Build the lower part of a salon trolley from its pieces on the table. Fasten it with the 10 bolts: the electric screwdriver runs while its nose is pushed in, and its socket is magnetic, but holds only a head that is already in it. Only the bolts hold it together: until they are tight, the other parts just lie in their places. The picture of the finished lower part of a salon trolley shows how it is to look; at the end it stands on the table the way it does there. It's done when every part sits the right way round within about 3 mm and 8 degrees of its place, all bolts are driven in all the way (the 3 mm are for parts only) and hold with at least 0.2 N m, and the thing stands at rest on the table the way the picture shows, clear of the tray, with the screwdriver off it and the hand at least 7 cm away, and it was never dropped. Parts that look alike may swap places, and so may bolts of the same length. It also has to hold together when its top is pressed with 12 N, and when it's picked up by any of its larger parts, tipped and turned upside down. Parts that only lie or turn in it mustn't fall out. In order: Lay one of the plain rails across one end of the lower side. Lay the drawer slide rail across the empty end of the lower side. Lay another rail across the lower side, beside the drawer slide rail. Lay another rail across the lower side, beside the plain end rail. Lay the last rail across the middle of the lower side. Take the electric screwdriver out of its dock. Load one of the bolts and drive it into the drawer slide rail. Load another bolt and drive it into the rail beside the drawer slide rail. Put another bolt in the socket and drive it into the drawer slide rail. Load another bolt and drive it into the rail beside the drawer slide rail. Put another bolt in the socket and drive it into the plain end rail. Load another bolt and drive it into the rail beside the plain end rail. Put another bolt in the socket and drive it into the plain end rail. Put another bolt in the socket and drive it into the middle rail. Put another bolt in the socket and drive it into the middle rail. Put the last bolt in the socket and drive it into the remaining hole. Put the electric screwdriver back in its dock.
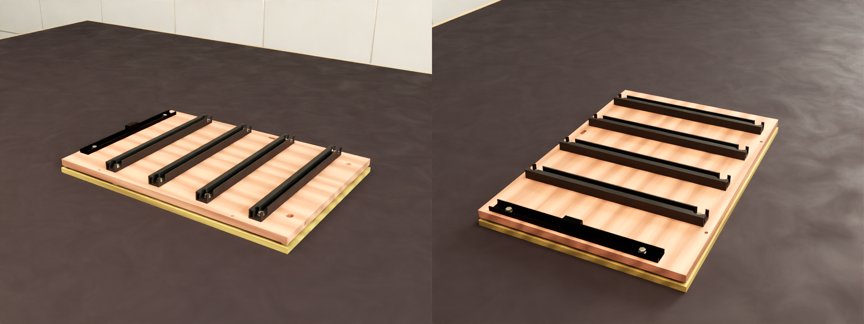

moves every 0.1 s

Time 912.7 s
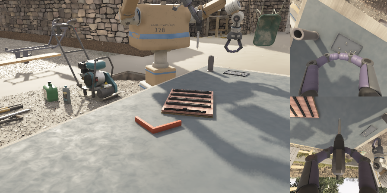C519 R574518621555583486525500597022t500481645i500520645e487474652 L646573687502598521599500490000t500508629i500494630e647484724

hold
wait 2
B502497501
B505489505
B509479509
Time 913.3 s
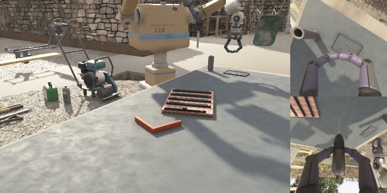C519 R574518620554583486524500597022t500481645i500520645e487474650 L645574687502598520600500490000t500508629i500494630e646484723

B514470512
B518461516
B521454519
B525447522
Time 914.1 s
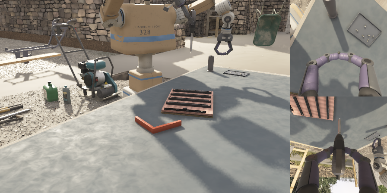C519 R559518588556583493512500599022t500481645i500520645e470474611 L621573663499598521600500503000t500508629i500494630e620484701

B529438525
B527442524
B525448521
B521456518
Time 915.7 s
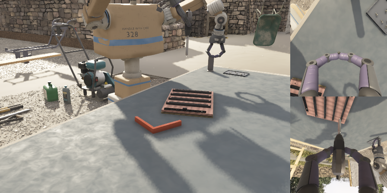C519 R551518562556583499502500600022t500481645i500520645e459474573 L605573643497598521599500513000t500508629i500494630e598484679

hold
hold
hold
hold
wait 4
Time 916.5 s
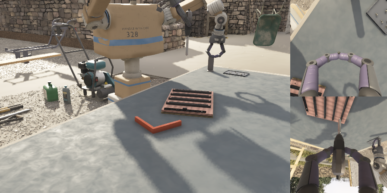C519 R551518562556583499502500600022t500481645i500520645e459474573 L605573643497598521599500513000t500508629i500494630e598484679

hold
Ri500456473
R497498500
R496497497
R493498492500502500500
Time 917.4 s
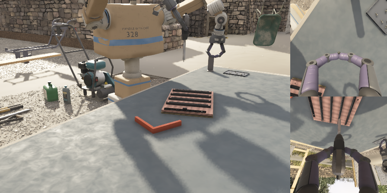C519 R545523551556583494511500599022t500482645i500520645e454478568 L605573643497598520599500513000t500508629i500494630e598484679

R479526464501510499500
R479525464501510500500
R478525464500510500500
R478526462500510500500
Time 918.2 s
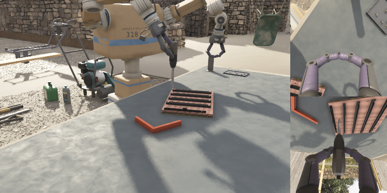C519 R530548518553583480539498592022t500482645i500520645e443493557 L605573643497598521599500513000t500508629i500494630e598484679

R488530480500507500500
R491528488499504499500
R495522496
R498514501
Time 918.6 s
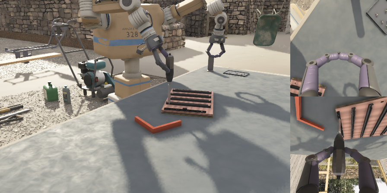C519 R526560512552582476545498589022t500482645i500520645e441501554 L605573643497598521599500513000t500508629i500494630e598484679

R499505502
hold
hold
hold
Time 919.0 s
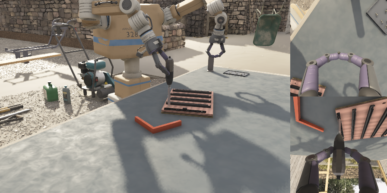C519 R526562512552582476545498589022t500482645i500520645e441502554 L605573643497598521599500513000t500508629i500494630e598484679

hold
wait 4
R499498502
hold
hold
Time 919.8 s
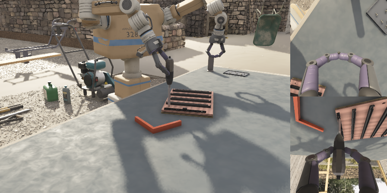C519 R526562512552582476545498589022t500482645i500520645e441502554 L605573643497598521599500513000t500508629i500494630e598484679

hold
hold
hold
hold
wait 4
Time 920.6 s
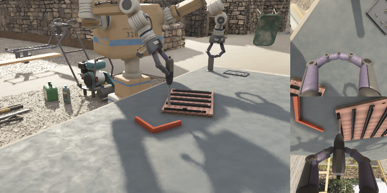C519 R526562512552582476545498589022t500482645i500520645e441502554 L605573643497598521599500513000t500508629i500494630e598484679

hold
hold
hold
hold
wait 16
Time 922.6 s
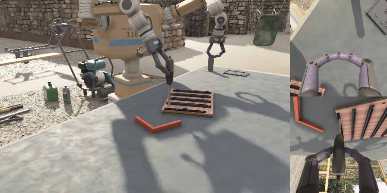C519 R526562512552582476545498589022t500482645i500520645e441502554 L605573643497598521599500513000t500508629i500494630e598484679

hold
hold
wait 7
Lt500497499
hold
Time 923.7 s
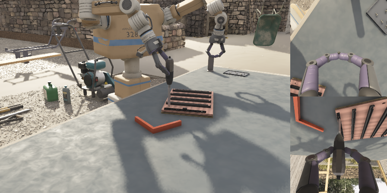C519 R526562512552582476545498589022t500482645i500520645e441502554 L605573643497598521599500513000t500508629i500494630e598484679

hold
hold
hold
hold
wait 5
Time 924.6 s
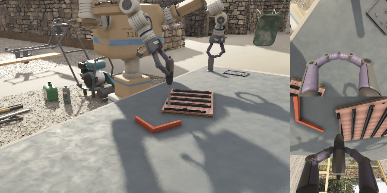C519 R526562512552582476545498589022t500482645i500520645e441502554 L605573643497598521599500513000t500508629i500494630e598484679

hold
hold
hold
hold
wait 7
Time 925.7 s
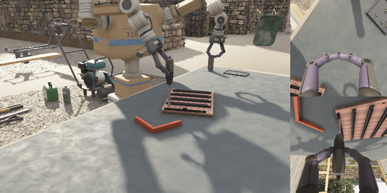C519 R526562512552582476545498589022t500482645i500520645e441502554 L605573643497598521599500513000t500508629i500494630e598484679

hold
hold
hold
hold
hold
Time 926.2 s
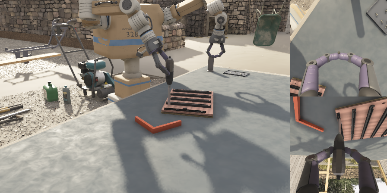C519 R526562512552582476545498589022t500482645i500520645e441502554 L605573643497598521599500513000t500508629i500494630e598484679

hold
hold
hold
hold
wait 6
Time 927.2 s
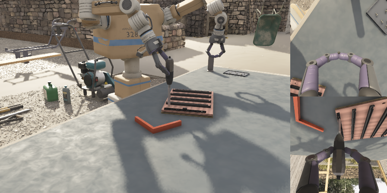C519 R526562512552582476545498589022t500482645i500520645e441502554 L605573643497598521599500513000t500508629i500494630e598484679

hold
hold
hold
hold
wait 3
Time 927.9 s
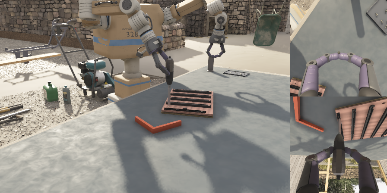C519 R526562512552582476545498589022t500482645i500520645e441502554 L605573643497598521599500513000t500508629i500494630e598484679

hold
hold
hold
hold
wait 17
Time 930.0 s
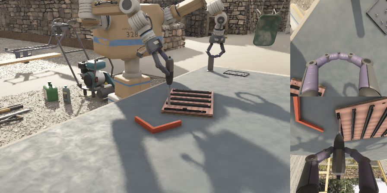C519 R526562512552582476545498589022t500482645i500520645e441502554 L605573643497598521599500513000t500508629i500494630e598484679

hold
Rt500532482
hold
hold
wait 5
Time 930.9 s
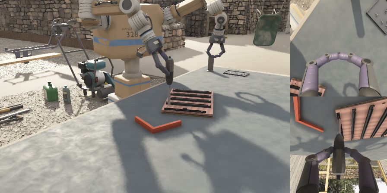C519 R526562512552582476545498589022t500482645i500520645e441502554 L605573643497598521599500513000t500508629i500494630e598484679

hold
hold
hold
hold
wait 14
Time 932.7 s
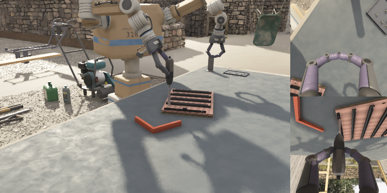C519 R526562512552582476545498589022t500482645i500520645e441502554 L605573643497598521599500513000t500508629i500494630e598484679

hold
hold
hold
hold
hold
hold
hold
Lt500497498
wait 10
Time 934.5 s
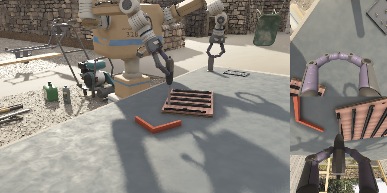C519 R526562512552582476545498589022t500482645i500520645e441502554 L605573643497598521599500513000t500508629i500494630e598484679

hold
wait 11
R499498501
R498499501
R497501501
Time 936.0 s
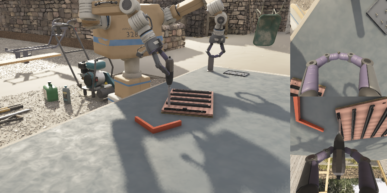C519 R526562512552582476545498589022t500482645i500520645e440502554 L605573643497598521599500513000t500508629i500494630e598484679

R497502501
R497502501
R498502502
hold
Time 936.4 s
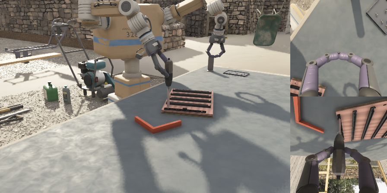C519 R525564512552582476545498589022t500482645i500520645e440503553 L605573643497598521599500513000t500508629i500494630e598484679

hold
hold
hold
hold
R499498501
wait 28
R499500502
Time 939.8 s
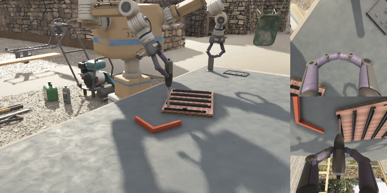C519 R525564512552582476545498589022t500482645i500520645e440503553 L605573643497598521599500513000t500508629i500494630e598484679

R499502501
Re506498501
hold
R500497502500500500500
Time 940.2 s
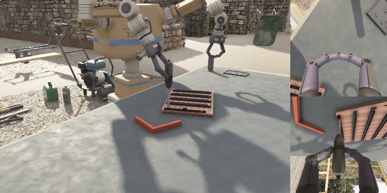C519 R525565511552582476545498589022t500482645i500520645e440503553 L605573643497598521599500513000t500508629i500494630e598484679

hold
hold
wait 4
R498498500501500500500
R497498497504500499500
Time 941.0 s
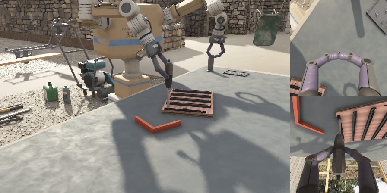C519 R525565511551583477545497589022t500482645i500520645e440503554 L605573643497598521599500513000t500508629i500494630e598484679

R496499494506500498500
R495499492507500497500
R495500492507500497500
R496499492507500497500
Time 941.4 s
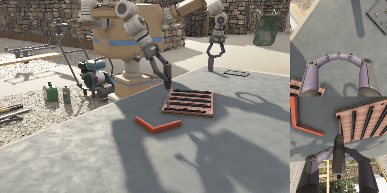C519 R524566507555583486544485588022t500482645i500520645e442504554 L605573643497598521599500513000t500508629i500494630e598484679

R497498494506500498500
R498498498
R499499501
R499500503
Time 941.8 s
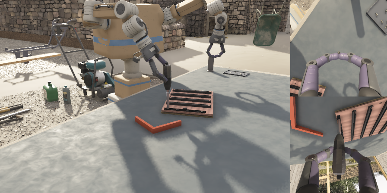C519 R524566506556582490544481588022t500482645i500520646e445505554 L605573643497598521599500513000t500508629i500494630e598484679

R499500503
hold
hold
hold
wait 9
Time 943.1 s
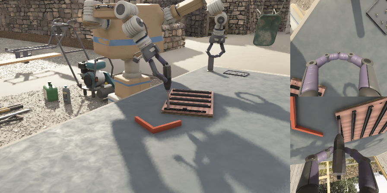C519 R523567506556582489544481588022t500482645i500520645e445505554 L605573643497598521599500513000t500508629i500494630e598484679

hold
hold
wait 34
R499499503499500500500
R500498505498500501500
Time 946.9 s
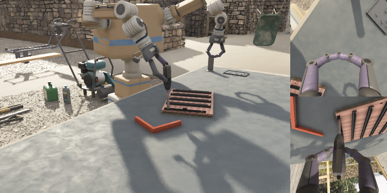C519 R523567506556582489544482588022t500482645i500520645e445505554 L605573643497598521599500513000t500508629i500494630e598484679

R501498507496500501500
R501497508495501501500
R501497509495500502500
R502497509495500502500
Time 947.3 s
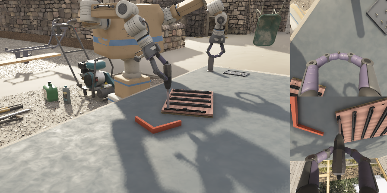C519 R524566509553583483545490589022t500482645i500520645e442504554 L605573643497598521599500513000t500508629i500494630e598484679

R502498509495500502500
R502498509495500501500
R502498509495500501500
R501498509495500502500
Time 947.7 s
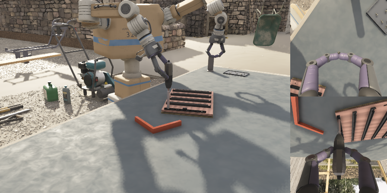C519 R525566512552582476545497589022t500482645i500520646e440504553 L605573643497598521599500513000t500508629i500494630e598484679

R501498509495500502500
R501498509495500502500
R500498507496500501500
R500498506497500501500
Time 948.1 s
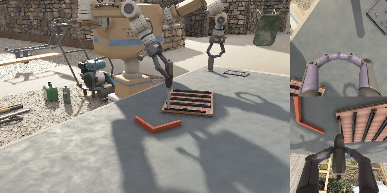C519 R526566514550582471545504589022t500482645i500520646e439503553 L605573643497598521599500513000t500508629i500494630e598484679

R499498503499500500500
R499498498502499499500
R497498495505499498500t500532483
R497498494506500498500
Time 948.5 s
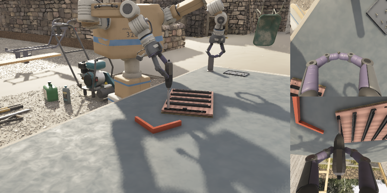C519 R525566513551582474545500589022t500482645i500520646e439504553 L605573643497598521599500513000t500508629i500494630e598484679

R497498496
Ri500455472
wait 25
R499500502
R499502502
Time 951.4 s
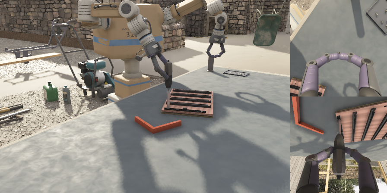C519 R525566512551582476545498589022t500482645i500520645e439504553 L605573643497598521599500513000t500508629i500494630e598484679

R499504501
R499505501
hold
hold
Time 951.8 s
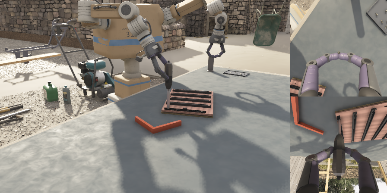C519 R525567512552582476545498589022t500482645i500520645e439505553 L605573643497598521599500513000t500508629i500494630e598484679

R498503501
R498504501
hold
hold
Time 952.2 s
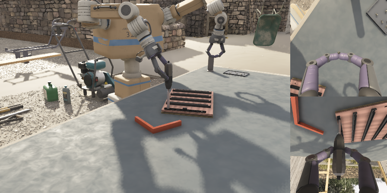C519 R525567512552582476545498589022t500482645i500520645e439505553 L605573643497598521599500513000t500508629i500494630e598484679

hold
R499504501
hold
hold
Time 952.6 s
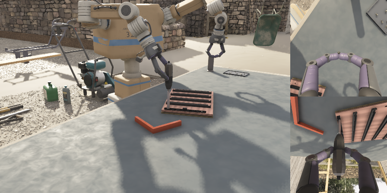C519 R525567512552582476545498589022t500482645i500520645e439505553 L605573643497598521599500513000t500508629i500494630e598484679

R498504502
hold
R498504501
R498504501
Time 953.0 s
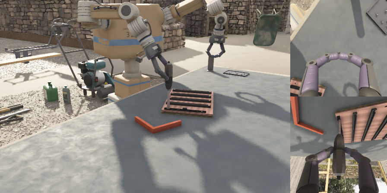C519 R525567512552582476545498589022t500482645i500520645e439505553 L605573643497598521599500513000t500508629i500494630e598484679

hold
hold
R498504501
R498505501
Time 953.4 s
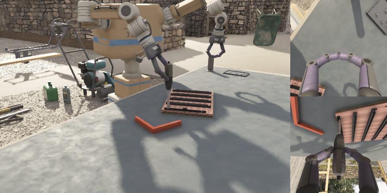C519 R525567512552582476545498589022t500482645i500520645e439505553 L605573643497598521599500513000t500508629i500494630e598484679

hold
hold
hold
hold
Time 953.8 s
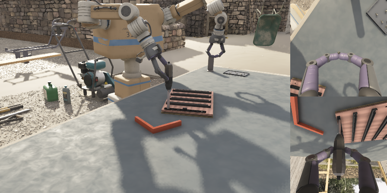C519 R525568512552582476545498589022t500482645i500520645e439505553 L605573643497598521599500513000t500508629i500494630e598484679

hold
hold
R498505502
hold
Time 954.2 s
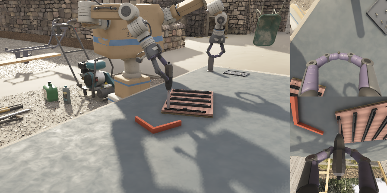C519 R525568512552582476545498589022t500482645i500520645e439505553 L605573643497598521599500513000t500508629i500494630e598484679

R498504501
R498504501501500501500
hold
hold
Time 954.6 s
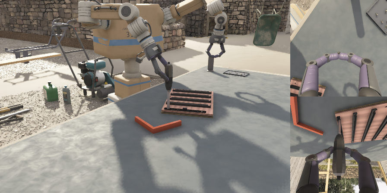C519 R525568512552582476545498589022t500482645i500520645e439505553 L605573643497598521599500513000t500508629i500494630e598484679

hold
hold
R498505501
Ri500456473 Lt500497499
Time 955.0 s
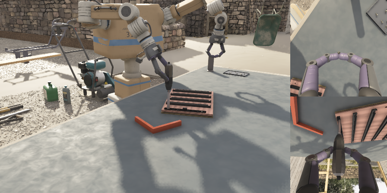C519 R525568512552582476545498589022t500482645i500520645e439506553 L605573643497598521599500513000t500508629i500494630e598484679

hold
hold
Li500507496
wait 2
Lt500497498
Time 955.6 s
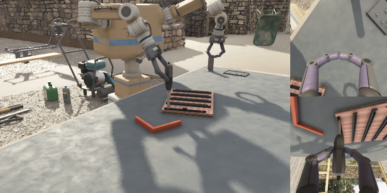C519 R525568512552582476545498589022t500482645i500520645e440506553 L605573643497598521599500513000t500508630i500494630e598484679

Re508541499
Le499501497
Re505523500
Rt500532482
